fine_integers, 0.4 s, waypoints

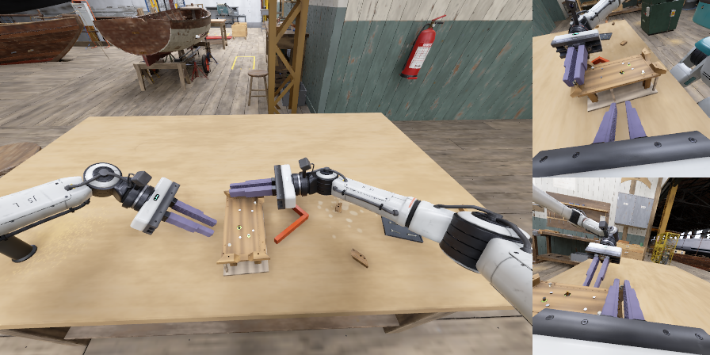R 525 75 858, 0 100 -10, 100 0 2, 10. L 441 141 803, -7 -76 -64, -100 9 0, 20. Base. Camera 153 -3 1253, 73 -2 -68, -3 -100 0
52543,7544,85786,-12722,-12968,-11784,1039,44120,14112,80342,16113,-17658,7532,2027,0,0,0

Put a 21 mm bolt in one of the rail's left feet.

52330,7151,87186,-12797,-12913,-11677,2636,44087,14127,80275,16145,-17730,7530,2027,0,1,4
